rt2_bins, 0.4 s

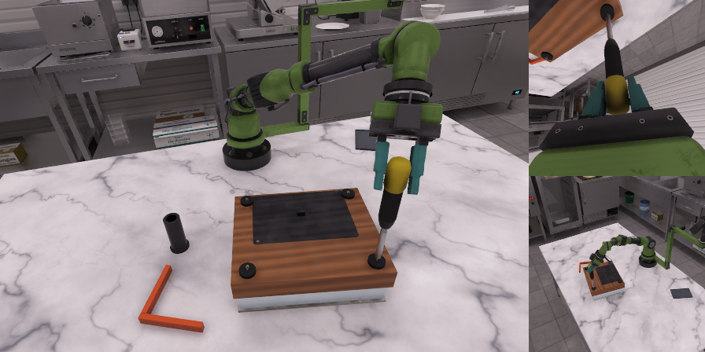R 612 142 292, 52 -29 -80, 49 87 0, 39. Camera 941 -127 592, -80 16 -58, 23 97 -5

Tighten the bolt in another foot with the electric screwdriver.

0 128 129 128 128 128 128 177
